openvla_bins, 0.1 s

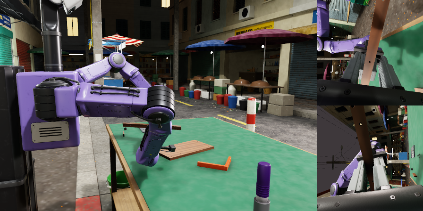R -1 104 1132, 21 -45 87, 7 89 44, 18. L -33 95 1157, -22 45 -87, 7 89 44, 38. Base. Camera 1203, 0 -99 -15

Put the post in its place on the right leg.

128 128 128 128 128 128 0 128 128 128 128 128 128 0 128 128 128
